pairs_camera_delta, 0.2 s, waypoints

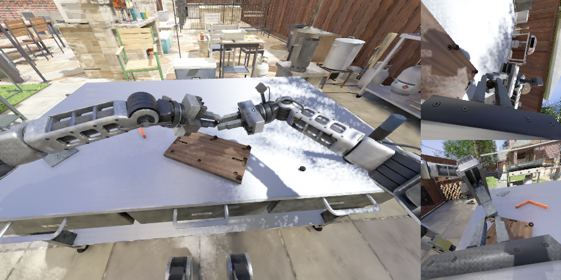R 32 -52 450, -97 23 1, -17 -75 64, 19. L 13 -61 443, 77 2 64, 51 -62 -59, 19. Base. Head -2 45. Camera 451, 0 -71 -71

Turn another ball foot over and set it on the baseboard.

R: position x=+0 y=+0 z=+0 grip=+14 | L: position x=+0 y=+0 z=+0 rotation rx=+0.0 ry=+0.1 rz=-0.1 grip=-4 | base forward=+0 left=+0 turn_left=+0.0
